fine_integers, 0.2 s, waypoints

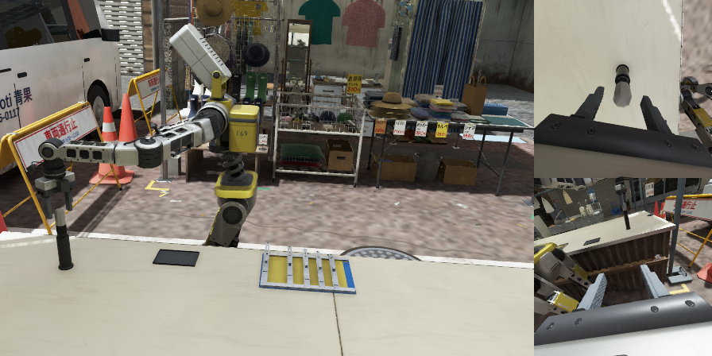R 410 -284 920, 0 97 -24, 100 0 -1, 60. L 477 531 967, 0 0 -100, -44 -90 0, 65. Base. Camera -232 1843 1608, 3 -94 -34, -100 -5 5
40995,-28357,92020,-13881,-13748,-10830,6019,47659,53129,96710,30548,-7129,-8,6477,0,0,0

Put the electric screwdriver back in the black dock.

40991,-28360,92028,-13881,-13748,-10831,6019,47633,52966,100324,30537,-7127,-23,6477,-22,-1,1
